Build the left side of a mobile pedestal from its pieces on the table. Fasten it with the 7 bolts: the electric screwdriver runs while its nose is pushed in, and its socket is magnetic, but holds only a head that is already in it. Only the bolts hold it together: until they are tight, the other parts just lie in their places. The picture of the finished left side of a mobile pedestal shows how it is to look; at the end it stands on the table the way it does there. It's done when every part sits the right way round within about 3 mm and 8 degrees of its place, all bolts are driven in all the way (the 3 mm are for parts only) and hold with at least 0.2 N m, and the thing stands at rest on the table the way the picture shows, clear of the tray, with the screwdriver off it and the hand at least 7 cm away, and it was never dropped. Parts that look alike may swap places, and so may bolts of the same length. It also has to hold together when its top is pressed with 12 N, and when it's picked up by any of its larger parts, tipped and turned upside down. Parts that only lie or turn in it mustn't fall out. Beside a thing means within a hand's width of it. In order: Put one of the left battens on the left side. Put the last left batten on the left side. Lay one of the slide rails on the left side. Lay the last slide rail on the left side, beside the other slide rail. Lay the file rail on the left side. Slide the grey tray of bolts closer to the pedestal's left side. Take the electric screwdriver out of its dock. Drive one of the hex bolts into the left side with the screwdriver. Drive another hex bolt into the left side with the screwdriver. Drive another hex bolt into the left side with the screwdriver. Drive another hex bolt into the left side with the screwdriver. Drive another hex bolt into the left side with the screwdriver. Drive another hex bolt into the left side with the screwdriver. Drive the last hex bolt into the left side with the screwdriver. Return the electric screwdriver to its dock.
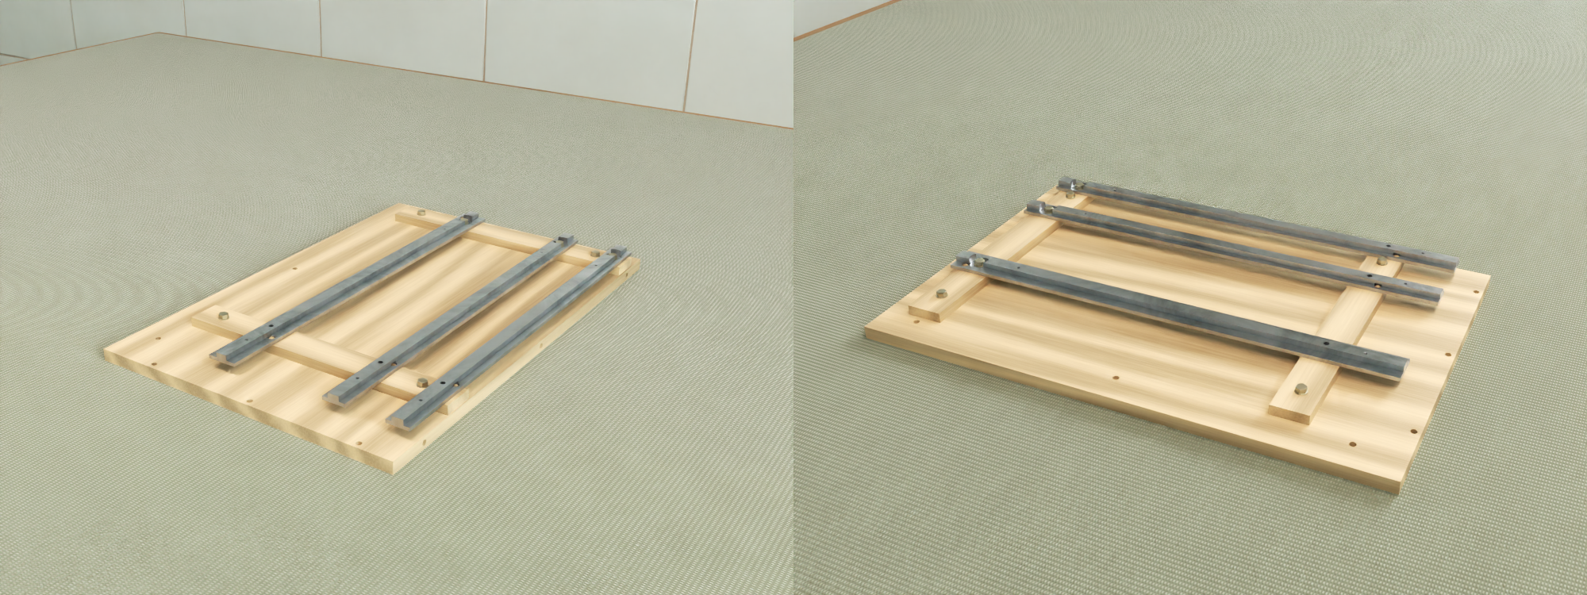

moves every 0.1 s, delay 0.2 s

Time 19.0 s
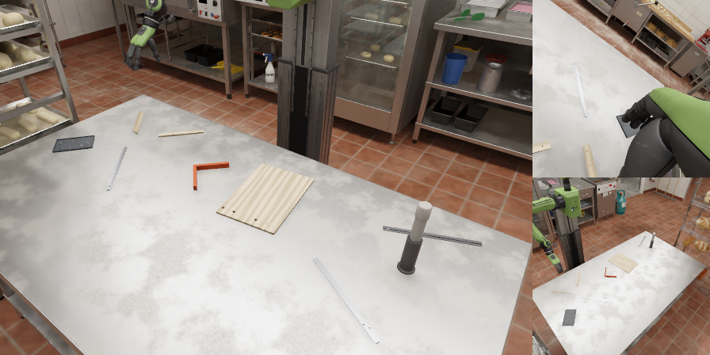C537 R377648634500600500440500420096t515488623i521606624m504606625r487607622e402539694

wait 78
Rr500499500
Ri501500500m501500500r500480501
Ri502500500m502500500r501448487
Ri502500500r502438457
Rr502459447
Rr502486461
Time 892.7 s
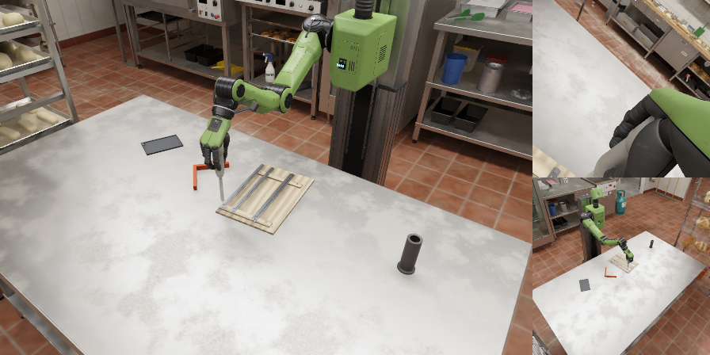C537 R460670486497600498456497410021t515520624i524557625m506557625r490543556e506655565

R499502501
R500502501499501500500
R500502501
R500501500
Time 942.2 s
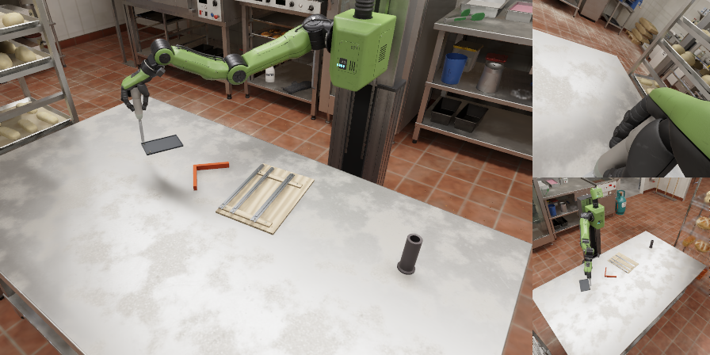C537 R383662556492600501402492480022t516520624i524557625m507557625r489544557e470643595

R515499474499494500500 B500500564
R505498493 B500500556
R495497508500502500500 B500500543
R484498523501506500500 B500500526
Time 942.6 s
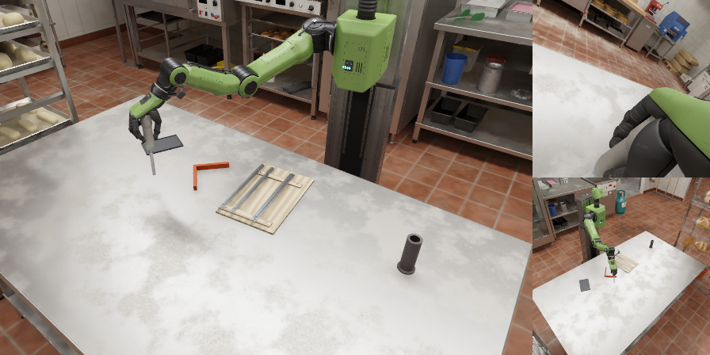C537 R407663506493600496412492453022t516520624i524557625m507557625r489544557e479643568

R475498535502508501500
R471498540502509502500
R477497532501507501500
R488498519501505500500
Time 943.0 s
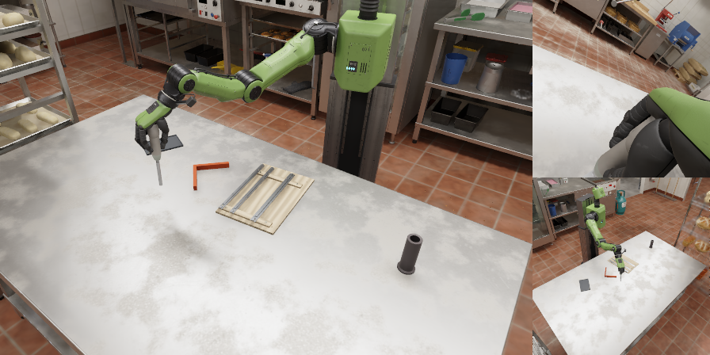C537 R407662504492600498411492455022t516520624i524556625m507557625r489544557e477643569

R497498508
hold
hold
R500499501
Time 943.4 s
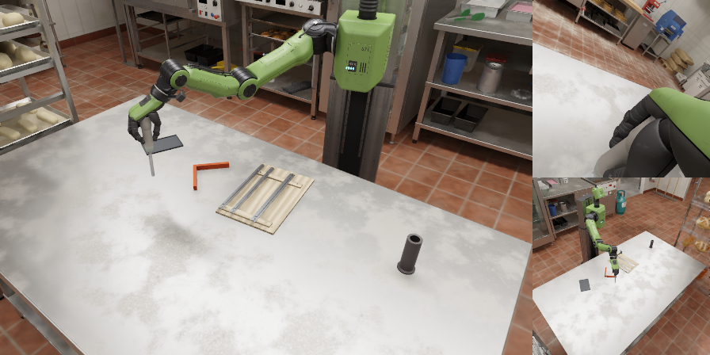C537 R402662511492600500408492461022t516520624i524556625m507557625r489544557e475643572

hold
hold
hold
hold
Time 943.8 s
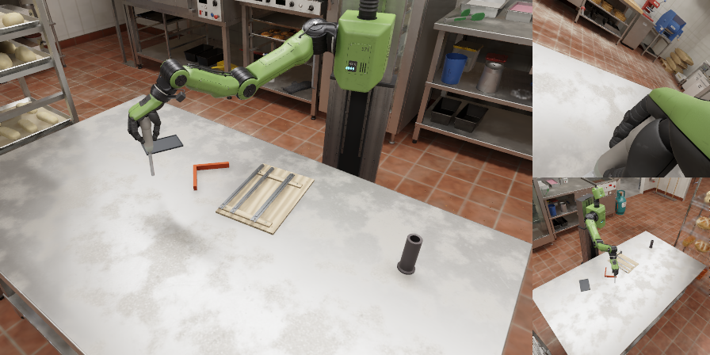C537 R402662512492600500408492461022t516520624i524556625m507557625r489544557e475643572

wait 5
R500500501501499500500
R500501502503498500500
R500501503504497500500
R501500504504497501500
R502501504504496501500
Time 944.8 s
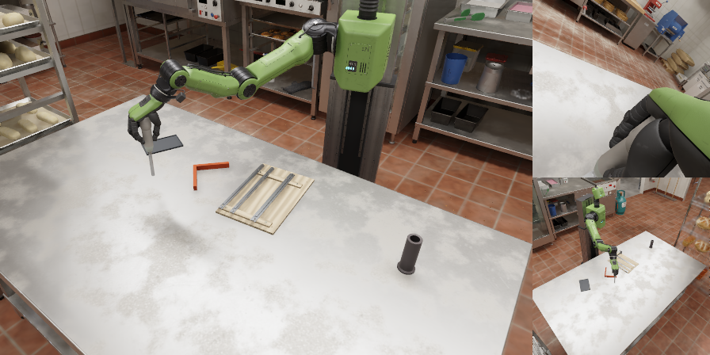C537 R402663512492600502409494458022t516520624i524556625m507557625r489544557e475642572

R502502505505496501500
R502504506507494500500
R502505508509493501500
R503506509510491501500
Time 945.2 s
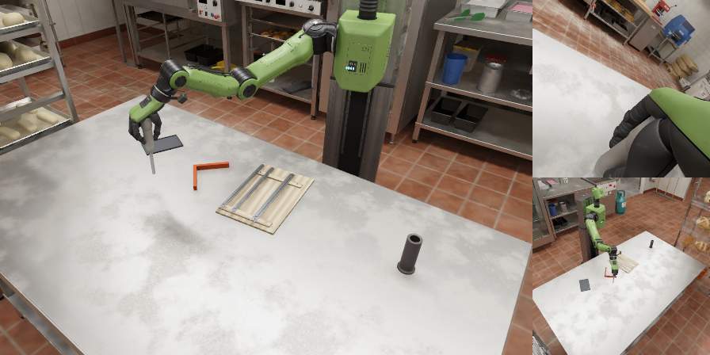C537 R402664514490599509412495453022t516520624i524557625m507557625r489544557e475643572

R503507510512489501500m499492496
R503508511514487501500
R503508512514487501500t500520495
R504508512514487500500
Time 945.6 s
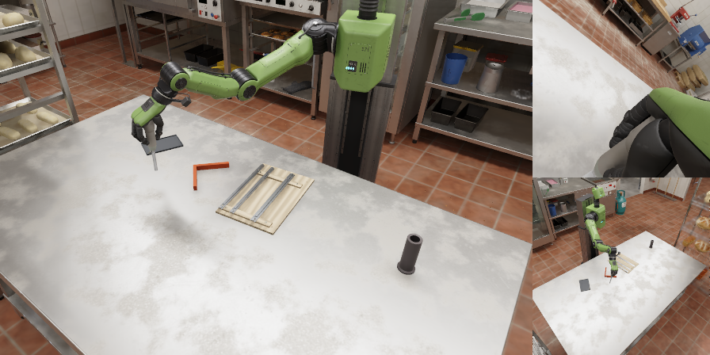C537 R403667519487597522420503440022t516520624i524557625m507557625r489544557e475645573

R504508512514487500500
R503508512513487500500
R503508512513487500500
R503509513514487499500
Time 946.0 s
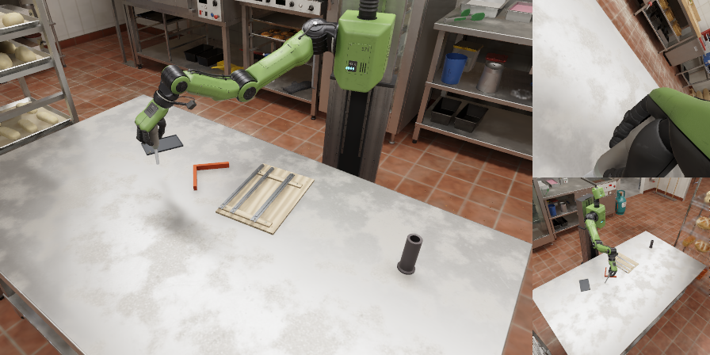C537 R404671524480590538433516428021t516520624i524557625m506557625r489544557e475647574

R503509513514487499500
R503508512513487499500
R504508512513486499500
R504509512513486499500
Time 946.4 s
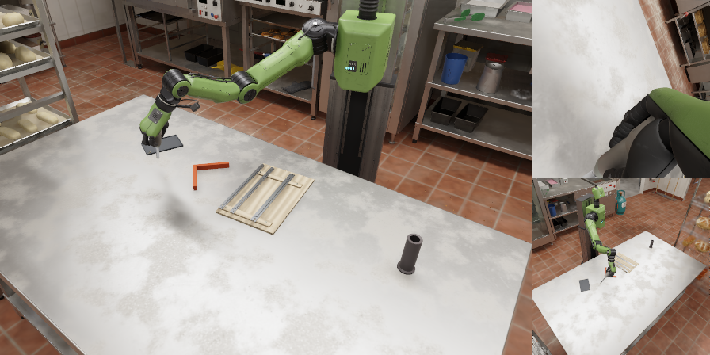C537 R404675530472582550448531421021t516520624i524557625m506557625r489544557e476649576

R503510513513486498500
R502509513513487498500
R502508513513487497500
R503507513513486497500
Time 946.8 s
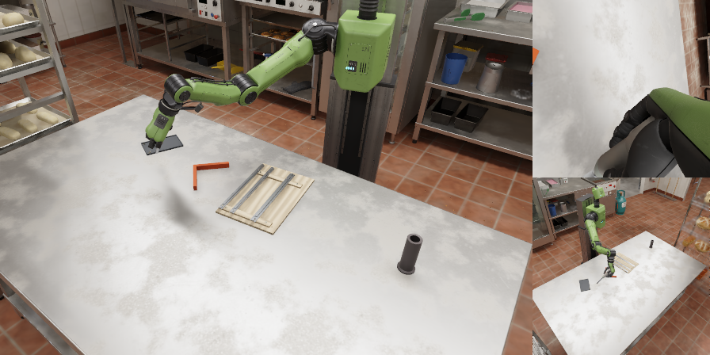C537 R405679535463572558465547419021t516520624i524557625m506557625r489544557e476652578

R503508513513486497500
R503509513513487497500
R502509513513487496500
R503509514513487496500
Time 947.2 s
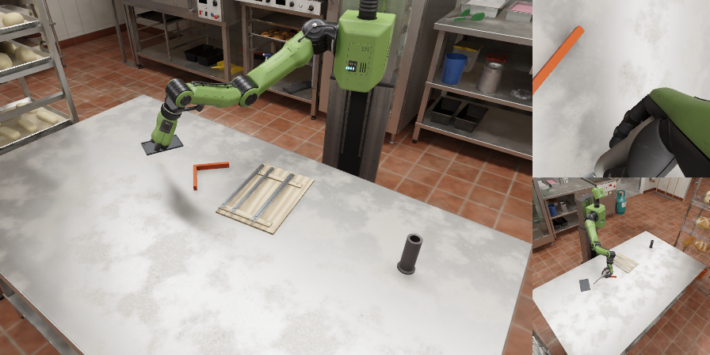C537 R405682541453563563483563424021t516520624i524557625m506557625r489544557e476654579

R503509514513487496500
R503508514513487495500
R502509515513487495500
R502509515513487495500
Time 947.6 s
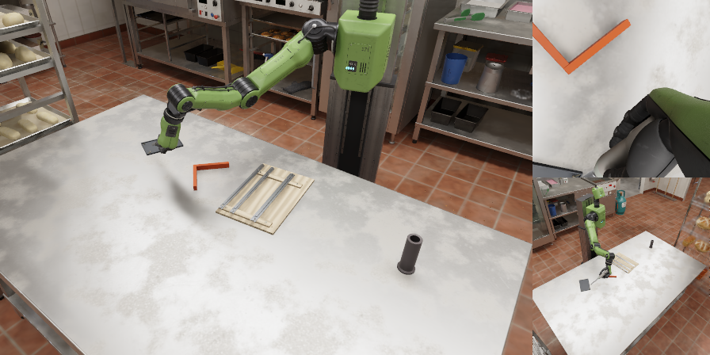C537 R406686546444554563501576436021t516520624i524557625m506557625r489544557e477657582

R502508515512487494500
R502507515512487494500
R502507516512487494500
R502508517512487494500
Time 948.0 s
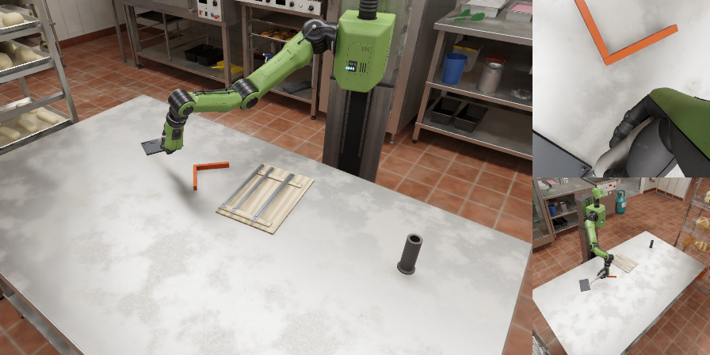C537 R406690552437548561519586452021t516520624i524557625m506557625r489544557e477659584

R502508517512487494500
R502508515511489494500
R502506512509491494500
R502506510507493495500
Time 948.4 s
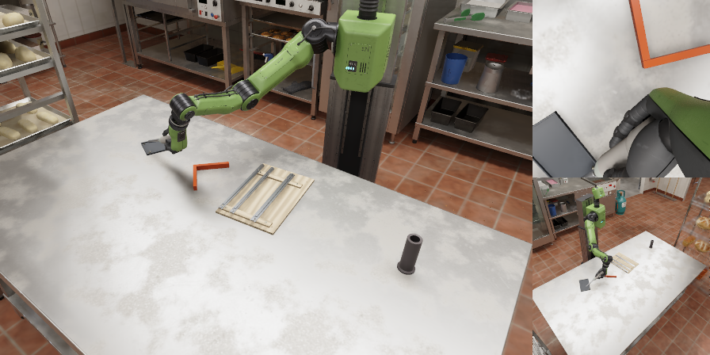C537 R406693559429544556534590473021t516520624i524557625m506557625r489544557e477662588

R502505508506494497500
R502503506504495498500
R501502504503496498500
R501502503503497498500
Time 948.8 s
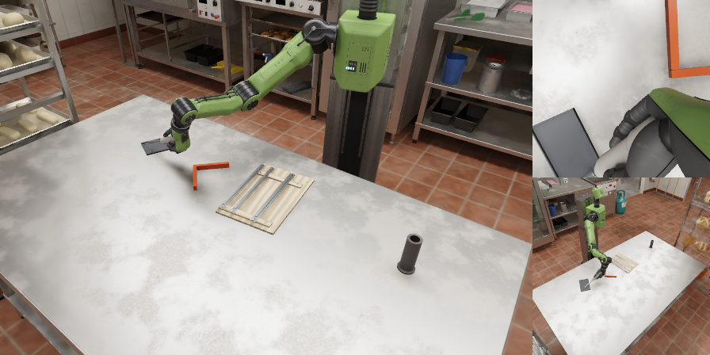C537 R407696563426543552542590486021t516520624i524557625m506557625r489544557e477664590

R501502503503497498500
R501502503502497499500
R501502503502497499500
R502502503502497498500
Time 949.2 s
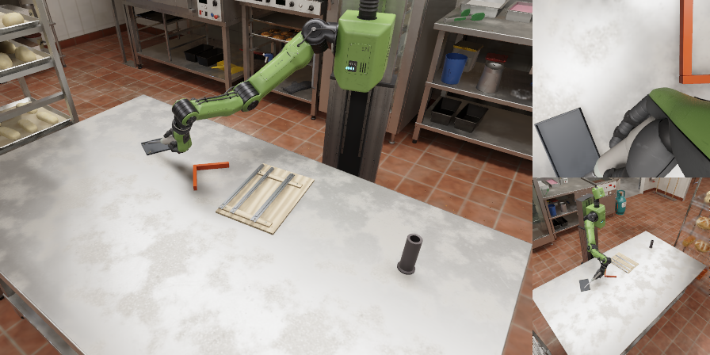C537 R407697564425543550545589491021t516520624i524557625m506557625r489544557e477664591

R502502502502498498500
R501501502
R501500501501499500500
hold
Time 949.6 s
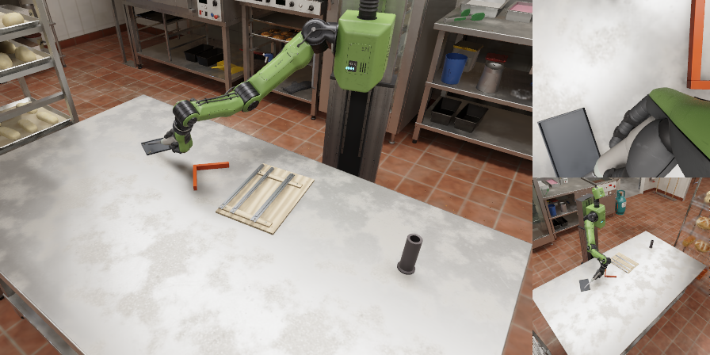C537 R407699565424543549547588496021t516520624i524557625m506557625r489544557e478665591

R501499500500500500500
hold
hold
hold
hold
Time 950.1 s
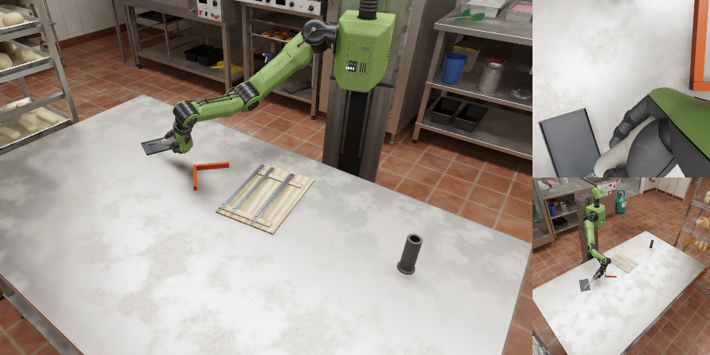C537 R407699565424543549547588496021t516520624i524557625m506557625r489544557e478665592

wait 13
R499499500
R495501504501499499500
R492503507502498499500
R491505507
R492505506
hold
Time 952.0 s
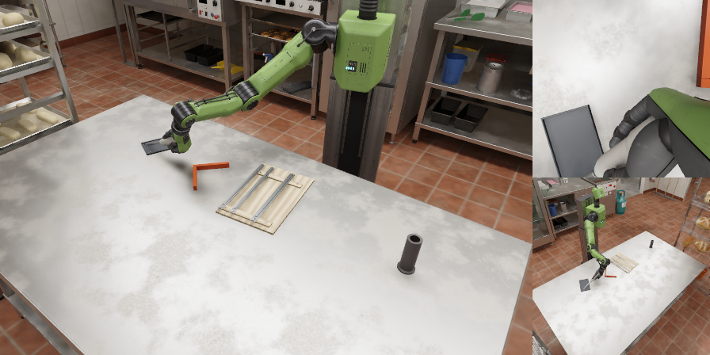C537 R404700567424543548548588498021t516520624i524557625m506557625r489544557e477664592

hold
hold
R500500499
hold
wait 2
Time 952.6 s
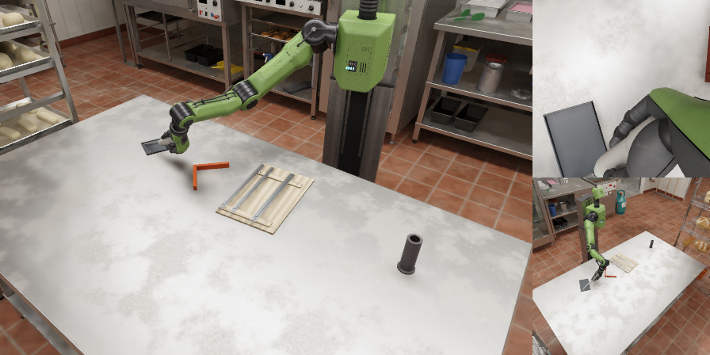C537 R403701568423542548548588499021t516520624i524556625m506557625r489544557e477664592

R500499499500500499500
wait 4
R499500500
R498499500
R497499500500499499500
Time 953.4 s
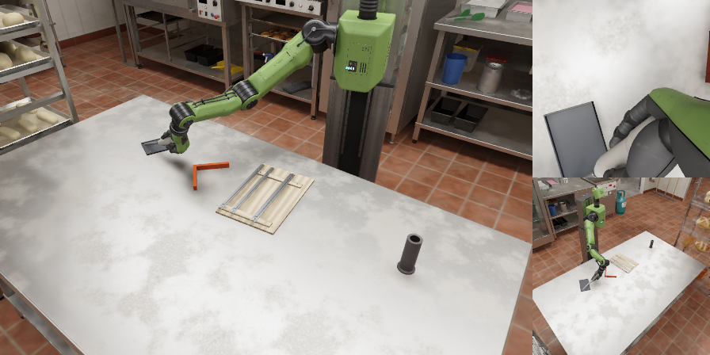C537 R403701569424543548548588499022t516520624i524556625m506557625r489544557e477664592

R497499500
R498499500
R498499500
R497499500
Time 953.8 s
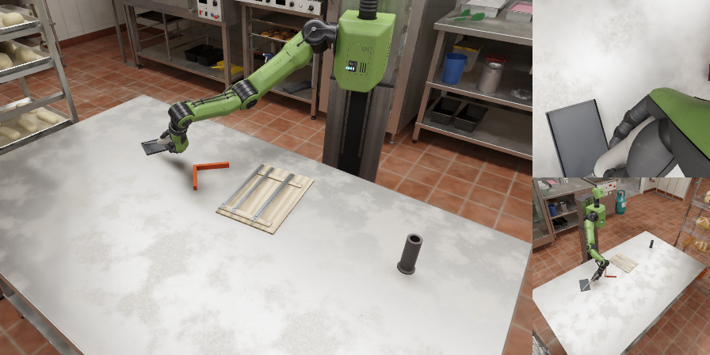C537 R402701569423543548549587500021t516520624i524557625m506557625r489544557e476663592

R497499500500500499500
R498500500
R499500500
hold
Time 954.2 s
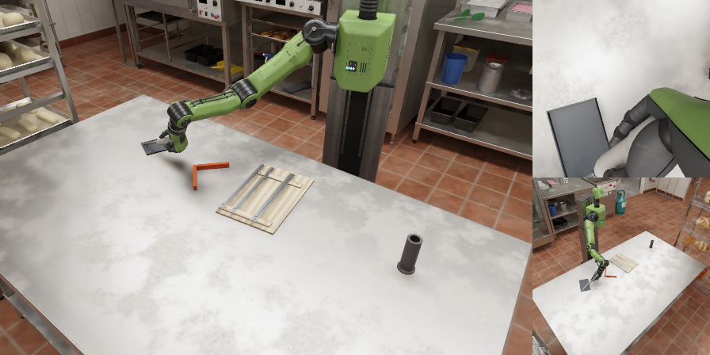C537 R402701569424543548549587500021t516520624i524557625m506557625r489544557e476662592

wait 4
R498500500
hold
R497500501
hold
hold
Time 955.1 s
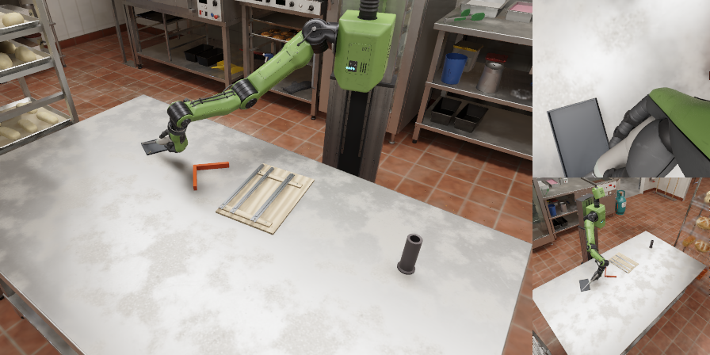C537 R401701569424543548549587500021t516520624i524557625m506557625r489544557e476662592

hold
hold
hold
hold
